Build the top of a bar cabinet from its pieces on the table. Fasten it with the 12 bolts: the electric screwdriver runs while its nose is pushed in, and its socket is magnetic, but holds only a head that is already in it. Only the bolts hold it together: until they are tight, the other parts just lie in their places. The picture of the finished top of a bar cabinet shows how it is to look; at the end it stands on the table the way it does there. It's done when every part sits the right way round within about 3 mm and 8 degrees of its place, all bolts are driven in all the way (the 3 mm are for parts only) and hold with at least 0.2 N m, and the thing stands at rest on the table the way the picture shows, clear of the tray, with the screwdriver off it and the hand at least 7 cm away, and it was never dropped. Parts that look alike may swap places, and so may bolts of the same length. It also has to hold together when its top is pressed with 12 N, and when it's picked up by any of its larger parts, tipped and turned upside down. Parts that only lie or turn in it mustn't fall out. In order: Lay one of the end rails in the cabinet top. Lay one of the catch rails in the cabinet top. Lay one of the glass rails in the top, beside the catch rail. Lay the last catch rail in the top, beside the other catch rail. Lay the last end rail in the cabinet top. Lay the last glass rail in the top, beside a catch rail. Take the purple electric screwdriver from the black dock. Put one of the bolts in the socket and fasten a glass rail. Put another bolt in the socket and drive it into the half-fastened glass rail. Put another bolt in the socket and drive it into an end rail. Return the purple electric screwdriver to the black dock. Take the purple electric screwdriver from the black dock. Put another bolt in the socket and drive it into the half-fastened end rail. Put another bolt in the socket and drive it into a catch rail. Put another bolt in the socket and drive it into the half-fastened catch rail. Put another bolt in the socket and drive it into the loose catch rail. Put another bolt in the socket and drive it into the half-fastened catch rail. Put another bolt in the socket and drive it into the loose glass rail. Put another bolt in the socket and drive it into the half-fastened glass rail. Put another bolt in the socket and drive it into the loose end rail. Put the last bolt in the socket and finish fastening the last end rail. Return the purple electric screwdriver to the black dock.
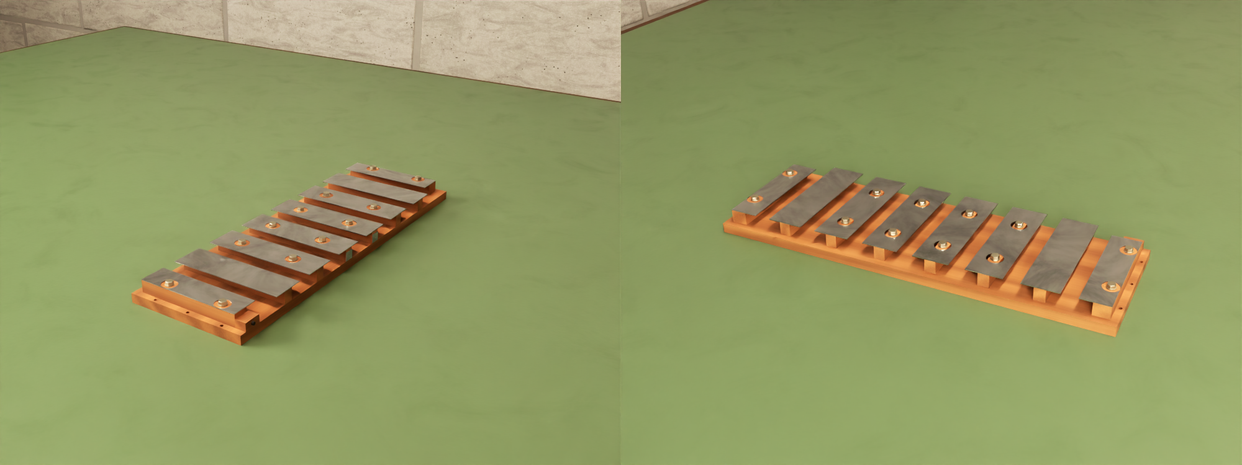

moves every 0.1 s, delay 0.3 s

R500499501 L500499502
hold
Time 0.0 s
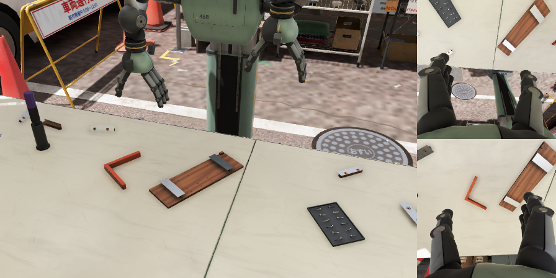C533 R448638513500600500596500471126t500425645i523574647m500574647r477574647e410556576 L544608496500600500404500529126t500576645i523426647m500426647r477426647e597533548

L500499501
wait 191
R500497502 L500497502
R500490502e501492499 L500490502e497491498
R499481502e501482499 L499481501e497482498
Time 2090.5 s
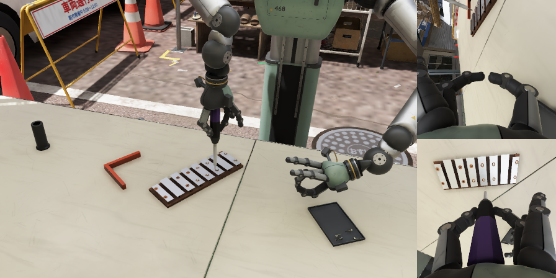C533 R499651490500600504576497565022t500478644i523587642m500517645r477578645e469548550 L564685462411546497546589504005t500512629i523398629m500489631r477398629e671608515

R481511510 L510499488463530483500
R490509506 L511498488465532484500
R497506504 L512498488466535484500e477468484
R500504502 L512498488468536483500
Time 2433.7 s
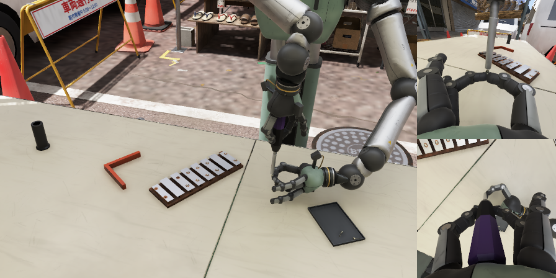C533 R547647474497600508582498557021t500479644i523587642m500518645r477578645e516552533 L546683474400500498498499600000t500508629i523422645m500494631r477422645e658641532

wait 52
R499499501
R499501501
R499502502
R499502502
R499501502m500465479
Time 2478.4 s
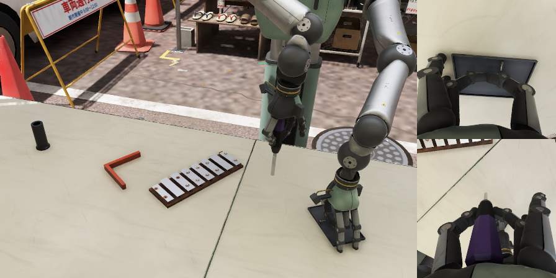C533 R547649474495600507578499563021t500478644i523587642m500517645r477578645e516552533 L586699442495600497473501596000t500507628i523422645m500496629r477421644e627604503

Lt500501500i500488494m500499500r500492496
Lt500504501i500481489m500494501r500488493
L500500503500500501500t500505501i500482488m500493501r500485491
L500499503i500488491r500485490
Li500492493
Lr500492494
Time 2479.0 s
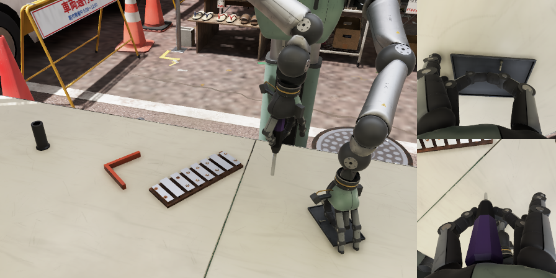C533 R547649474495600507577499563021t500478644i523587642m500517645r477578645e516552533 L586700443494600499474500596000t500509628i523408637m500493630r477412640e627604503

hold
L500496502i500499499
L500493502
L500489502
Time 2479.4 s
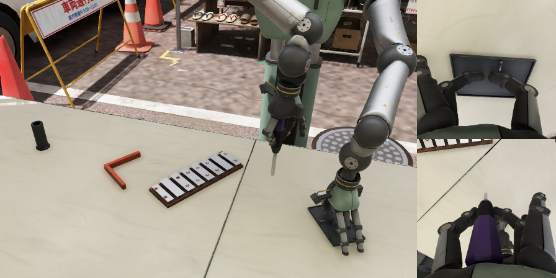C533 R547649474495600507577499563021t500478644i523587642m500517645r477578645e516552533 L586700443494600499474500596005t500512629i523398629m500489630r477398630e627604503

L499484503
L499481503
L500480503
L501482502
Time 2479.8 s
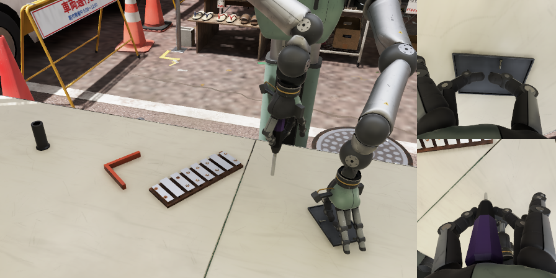C533 R547649474495600507577499563021t500478644i523587642m500517645r477578645e516552533 L586696443494600498474500596006t500512629i523397629m500489631r477397629e629602502

L500487502
L500493502
hold
hold
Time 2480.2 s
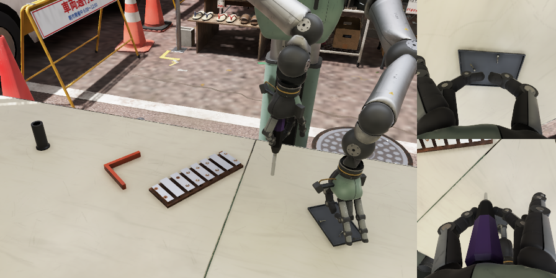C533 R547649474495600507577499563021t500478644i523587642m500517645r477578645e516552533 L586689443494600498474500596006t500512629i523397629m500489631r477397629e632599501

hold
hold
hold
hold
hold
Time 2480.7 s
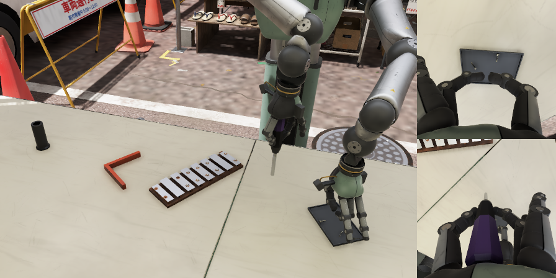C533 R547649474495600507577499563021t500478644i523587642m500517645r477578645e516552533 L586688443494600499474500596006t500512629i523397629m500489631r477397629e632599501

hold
hold
hold
hold
hold
hold
hold
hold
Rt500524489
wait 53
L499499503
L497502505
L495506508
L493511511500499500500
L492515512
L493516510500499500500
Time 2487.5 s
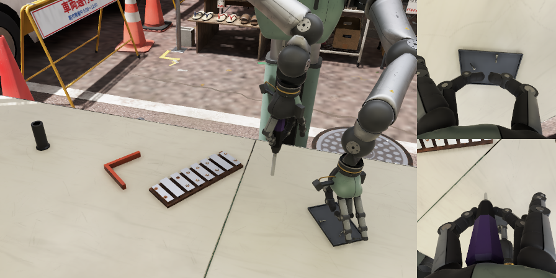C533 R547649474495600507577499563021t500478644i523587642m500517645r477578645e516552533 L585690444494600499474500596006t500512629i523397629m500489631r477397629e632600501

L494516508
L496513505
L498509504
L499506503
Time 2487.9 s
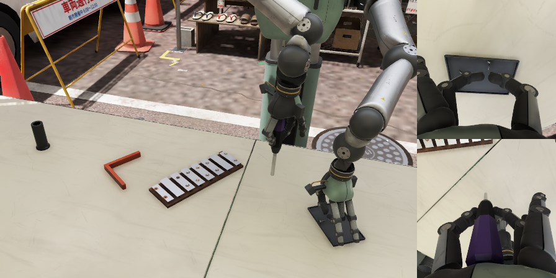C533 R547649474495600507577499563021t500478644i523587642m500517645r477578645e516552533 L582696447494600499472499596006t500512629i523397629m500489631r477397629e631604502

L500504502
L500503502
L500502503
L500502503
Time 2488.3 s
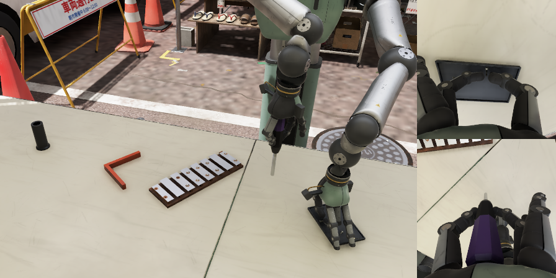C533 R547649474495600507577499563021t500478644i523587642m500517645r477578645e516552533 L581701448494600499472499596006t500512629i523397629m500489631r477397629e629606503

hold
hold
L500501502t500498500m500502500
Lt500496500m500504500
hold
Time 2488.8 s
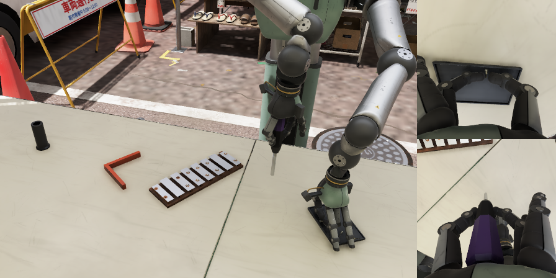C533 R547649474495600507578499563021t500478644i523587642m500517645r477578645e516552533 L581702448494600499472499596005t500512628i523397629m500490630r477397629e628607504

Lt500496501m500504501
L500500502t500497501m500504501
Lt500501500i500500501m500501500
L500499503t500499498i500504503m500504497r500502502
L500497502i500506505r500505504
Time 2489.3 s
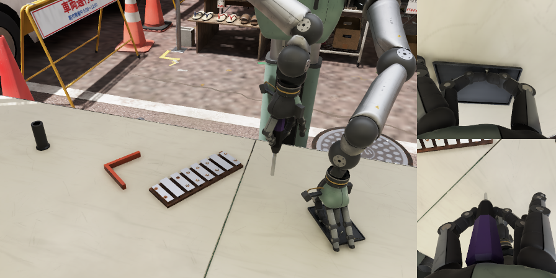C533 R547649474495600507577499563021t500478644i523587642m500517645r477578645e516552533 L581702448494600499472499596000t500508629i523397629m500493630r477397629e628607504

L500492501t500497499i500506505m500505498r500506505
L500487502t500497499i500503502m500505498r500506505
L500484502t500496498i500502501m500506497r500506505
L500485502t500495497i500502501m500507496r500506505
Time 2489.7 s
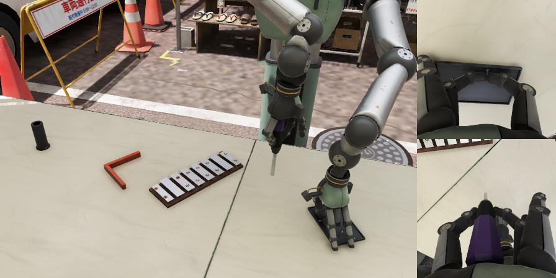C533 R547649474495600507577499563021t500478644i523587642m500517645r477578645e516552533 L581701448494600499472499596000t500509628i523405636m500494630r477402633e629606503

L499488502i500501500r500506504
Li500499499
Lr500503502
Li500497498r500505503
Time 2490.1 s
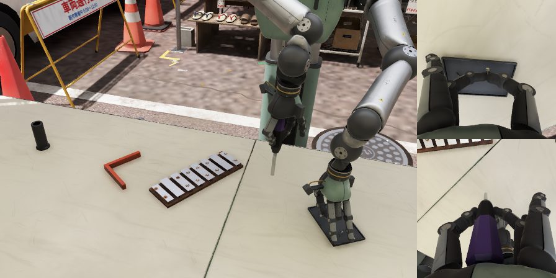C533 R547649474495600507577499563021t500478644i523587642m500517645r477578645e516552533 L581695448494600499472500596000t500508628i523413641m500494630r477409638e631604503

L500498502
hold
Lr500503501
Lt500496498r500503501
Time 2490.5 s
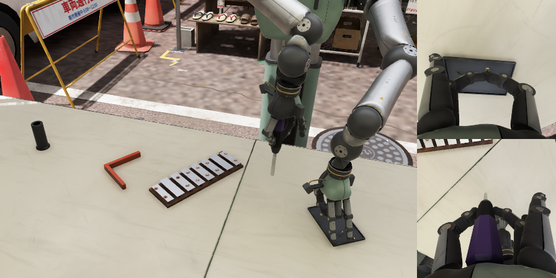C533 R547649474495600507577499563021t500478644i523587642m500517645r477578645e516552533 L581695448494600499472499596000t500508628i523415642m500494630r477414641e631604503

Lt500497498m500506496r500503501
Lt500498499i500495496m500504498
Li500493495r500498499
Li500492495r500496498
Lr500495498
Lr500496498
Li500496497
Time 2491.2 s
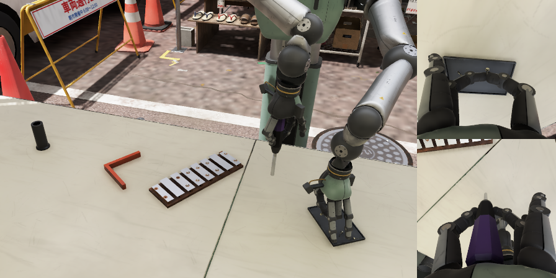C533 R547649474495600507577499563021t500478644i523587642m500517645r477578645e516552533 L581695448494600499472499596000t500508628i523413641m500494630r477417643e631604502

Lm500504497r500499499
hold
Li500497498
Lt500497499
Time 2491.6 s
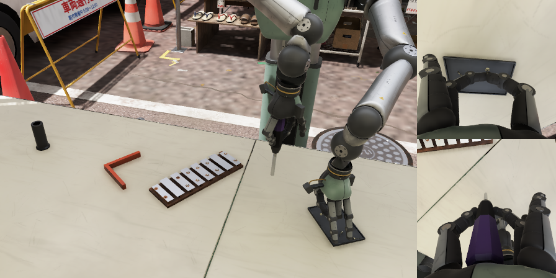C533 R547649474495600507577499563021t500478644i523587642m500517645r477578645e516552533 L581695448494600499472499596000t500508628i523409638m500495630r477413641e631604502

hold
hold
Lm500505497
Lt500498499
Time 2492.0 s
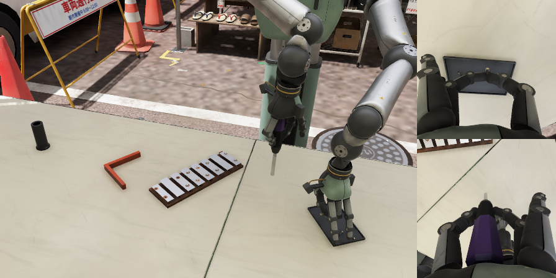C533 R547649474495600507577499563021t500478644i523587642m500517645r477578645e516552533 L581695448494600499472499596000t500507628i523406636m500494630r477412640e631604502

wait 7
Lr500501500
Li500501500
Lr500501501
Li500501500
Li500505503r500501501
Li500507504
hold
Lr500501500
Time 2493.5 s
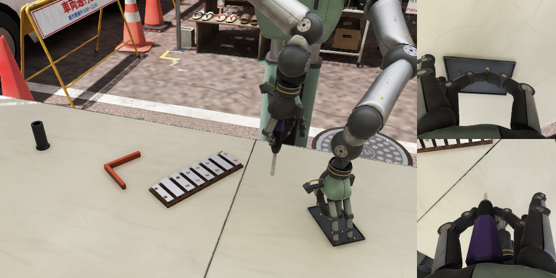C533 R547649474495600507577499563021t500478644i523587642m500517645r477578645e516552533 L581695448494600499472499596000t500507628i523408638m500494630r477413641e631604502

hold
Li500501501
hold
hold
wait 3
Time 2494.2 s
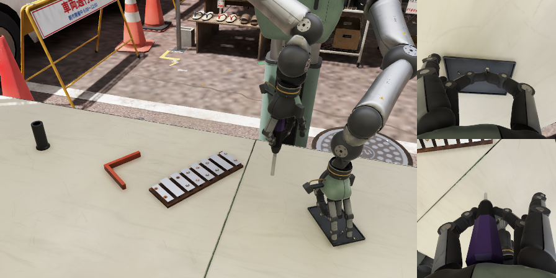C533 R547649474495600507577499563021t500478644i523587642m500517645r477578645e516552533 L581695448494600499472499596000t500507628i523415642m500494630r477415641e631604502

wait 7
L499497502
R499497502500501500500 L498493503500500502500
R500496502500503500500 L495488505500501506500
R501495502500504500500 L491484511500502513500
R501495502499505500500 L485482517499504522500e549511507
R501493502499506500500 L479485523498505532500
R500492502500507500500 L474490527498506539500
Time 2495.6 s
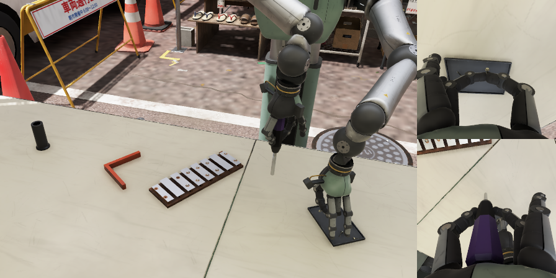C533 R547648474495600507580499560021t500478644i523587642m500517645r477578645e516552533 L578690450484599499474497596000t500507628i523415642m500494630r477415641e639605503

R499492502500508500500 L470494528497506544500
R499493502500508501500 L466496528495506546500
R498493502500507501500 L465496529494505545500
R499493502500507500500 L468496528493504544500
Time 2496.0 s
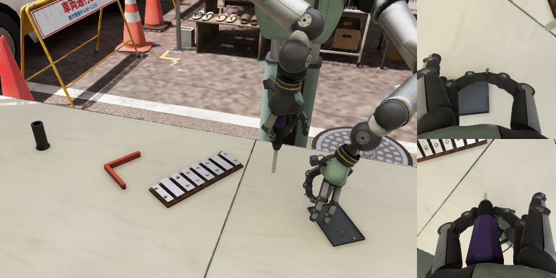C533 R548646474496600507585500553021t500478644i523587642m500517645r477578645e516552533 L568686458442581498484491598000t500507628i523415642m500495630r477415641e658613510

R498492502499507500500 L473498525493502540500e488536529
R499493502499507500500 L480500520495500532500
R500495502500506500500 L485502514496500522500
R500499502500504500500e506499500 L490503509497500514500
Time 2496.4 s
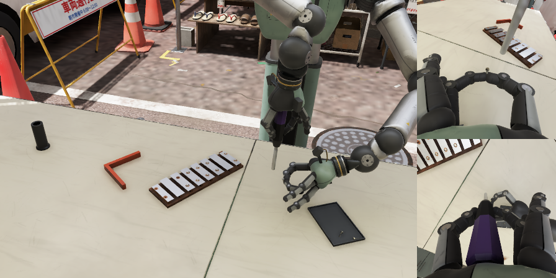C533 R547643474496600507590500543021t500478644i523587642m500517645r477578645e516551533 L553683470404529499497495600000t500507628i523415642m500495630r477415641e667632527

R500502502500503500500 L495502505
R500503502 L498501503500499502500
R500503502
R499503502
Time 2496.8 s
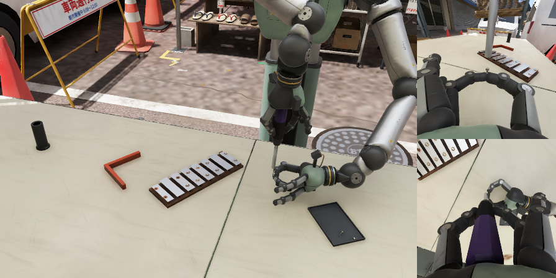C533 R547643474496600507593501536021t500478644i523587642m500517645r477578645e515550533 L547684475400501498498500600000t500507628i523415642m500495630r477415641e660641533

R498503502 L500499501
R498502501
R499501502
R500501502
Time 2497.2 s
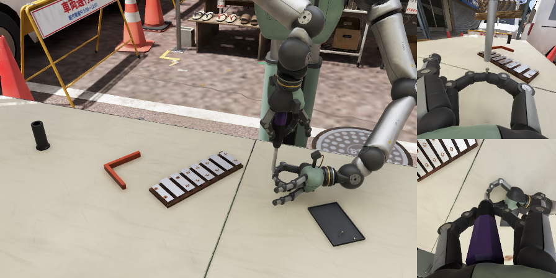C533 R547645474496600507594501535021t500478644i523587642m500517645r477578645e515551533 L547684475400500497497500600000t500507628i523415642m500495630r477415641e659642534

hold
hold
hold
hold
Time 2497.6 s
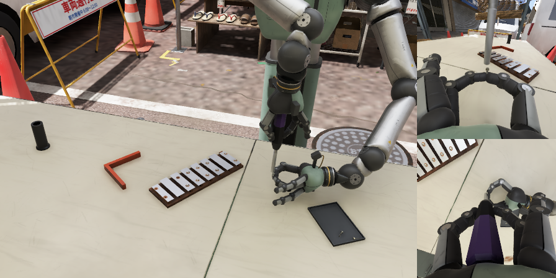C533 R547646474496600507594501535021t500478644i523587642m500517645r477578645e515552533 L547684475400500497497500600000t500507628i523415642m500495630r477415641e659642534

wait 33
Lm500505496
hold
hold
hold
hold
hold
hold
hold
hold
hold
hold
hold
hold
hold
hold
hold
R499498502500501500500
R500499503500502500500
R501500504499504500500
R501500504499506501500e502500499
R500500503500507501500 L499498502
R500499503500505501500
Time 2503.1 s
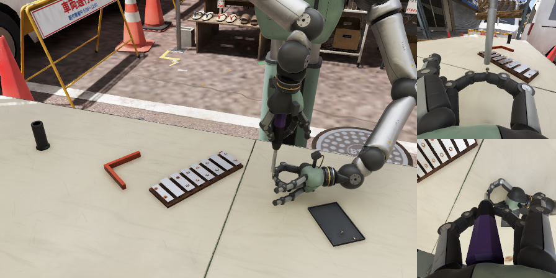C533 R548646475496600507594501533021t500478644i523587642m500517645r477578645e515552533 L547684475400500497497500600000t500507628i523415642m500495630r477415641e659642534

R501499503500503500500
hold
hold
hold
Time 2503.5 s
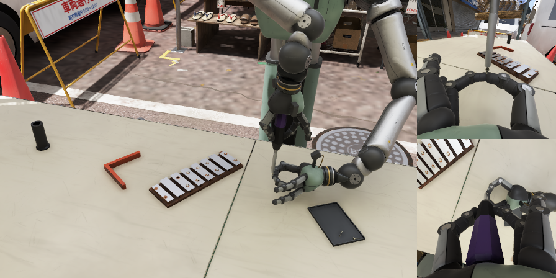C533 R548647475496600507597502525021t500478644i523587642m500517645r477578645e515552533 L547684475400500497497500600000t500507628i523415642m500495630r477415641e659641534

L500499501
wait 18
Lm500506496
hold
hold
hold
hold
hold
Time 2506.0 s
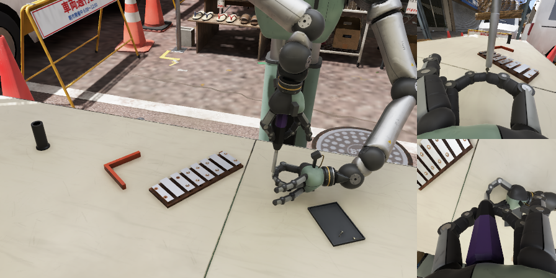C533 R548647475496600507597502524021t500478644i523587642m500517645r477578645e515552533 L547684475400500497497500600000t500507628i523415642m500495630r477415641e659641534

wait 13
Lt500499500
hold
hold
hold
hold
hold
hold
hold
hold
R499500502499503500500
R500501501499505500500
R500502501
R499502502
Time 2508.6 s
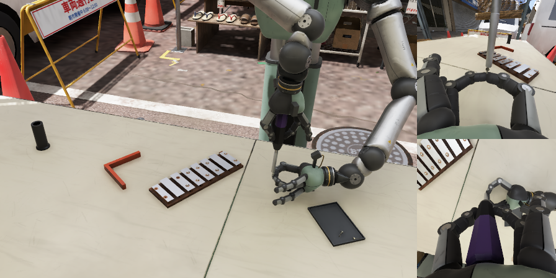C533 R548647475496600507597502524021t500478644i523587642m500517645r477578645e515552533 L547684475400500497497500600000t500507628i523415642m500495630r477415641e659641534

hold
R499500502
hold
hold
